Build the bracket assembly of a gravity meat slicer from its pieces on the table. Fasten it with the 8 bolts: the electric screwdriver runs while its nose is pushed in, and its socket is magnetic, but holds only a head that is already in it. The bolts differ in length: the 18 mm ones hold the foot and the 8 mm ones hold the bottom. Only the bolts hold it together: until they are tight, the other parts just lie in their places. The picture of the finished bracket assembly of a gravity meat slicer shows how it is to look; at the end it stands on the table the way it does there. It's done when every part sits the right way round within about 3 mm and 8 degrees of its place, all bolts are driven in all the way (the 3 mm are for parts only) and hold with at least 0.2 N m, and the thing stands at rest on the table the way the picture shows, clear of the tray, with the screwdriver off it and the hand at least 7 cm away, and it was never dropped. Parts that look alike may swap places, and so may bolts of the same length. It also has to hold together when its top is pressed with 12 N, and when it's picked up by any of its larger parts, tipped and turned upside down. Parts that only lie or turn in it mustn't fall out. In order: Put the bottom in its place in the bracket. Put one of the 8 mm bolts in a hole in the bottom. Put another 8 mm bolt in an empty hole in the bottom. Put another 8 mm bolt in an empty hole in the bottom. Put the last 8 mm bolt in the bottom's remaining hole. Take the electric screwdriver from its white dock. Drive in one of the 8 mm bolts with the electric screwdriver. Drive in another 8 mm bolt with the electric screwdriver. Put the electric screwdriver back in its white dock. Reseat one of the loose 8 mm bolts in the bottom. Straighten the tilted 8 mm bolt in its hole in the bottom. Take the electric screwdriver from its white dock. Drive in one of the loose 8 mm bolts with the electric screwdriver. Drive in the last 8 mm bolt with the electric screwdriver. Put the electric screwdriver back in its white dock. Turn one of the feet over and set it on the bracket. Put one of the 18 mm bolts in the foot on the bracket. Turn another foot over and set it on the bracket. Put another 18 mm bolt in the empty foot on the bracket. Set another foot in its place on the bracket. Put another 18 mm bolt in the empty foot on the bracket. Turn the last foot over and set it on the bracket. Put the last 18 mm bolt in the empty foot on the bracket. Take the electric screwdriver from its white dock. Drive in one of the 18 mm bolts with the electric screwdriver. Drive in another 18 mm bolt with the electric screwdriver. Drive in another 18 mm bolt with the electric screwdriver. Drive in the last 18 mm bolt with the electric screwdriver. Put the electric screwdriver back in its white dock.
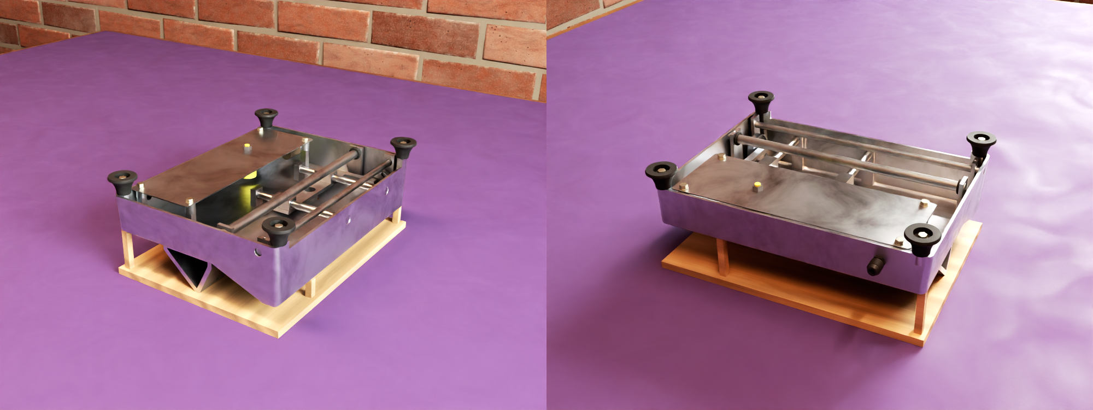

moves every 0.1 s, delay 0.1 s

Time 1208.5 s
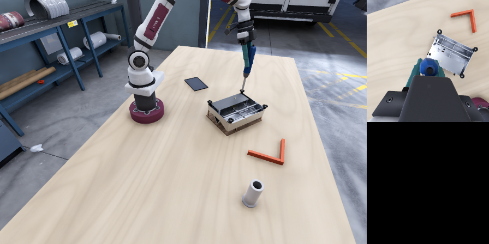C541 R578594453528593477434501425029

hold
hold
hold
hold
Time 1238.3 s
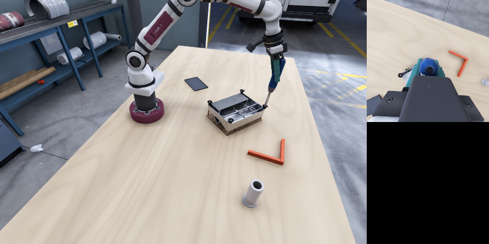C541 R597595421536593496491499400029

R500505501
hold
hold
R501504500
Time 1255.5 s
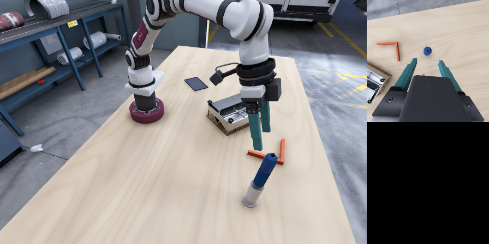C541 R549582325530593480445500417058

hold
hold
hold
hold
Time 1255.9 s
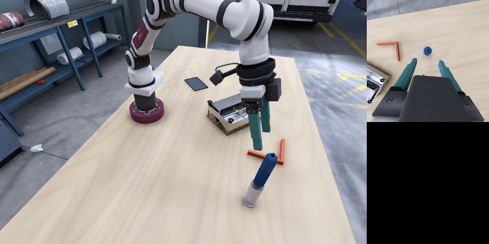C541 R549582325530593480445500417058

done
